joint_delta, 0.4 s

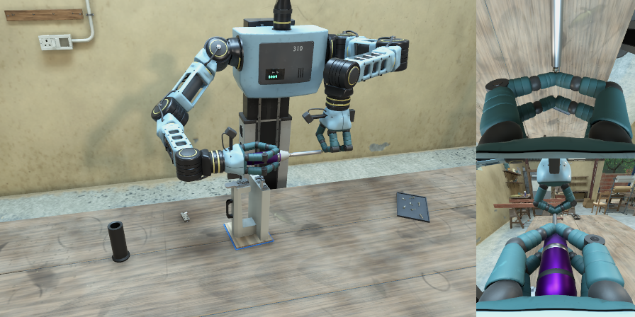R joints 35 44 -33 73 142 -80 -1, 520 -168 276, 2 100 1, 100 -2 0, 0, tips 19 -6 130, 19 6 131, -19 12 131, -19 -13 131. L joints 97 9 -94 69 -83 90 -120, 521 -2 265, 0 1 -100, -100 1 0, 0, tips 19 4 108, 19 -5 108, -19 -6 109, -19 6 109. Torso joints 725. Base. Camera 1327 -441 709, -87 19 -46, 22 98 0

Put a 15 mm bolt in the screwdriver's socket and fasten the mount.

R499498499509498509503500t499507496i500484492m500485494r500516493 L500501500501500500501500t500498499i500503498m500505497r500495497 B500500500
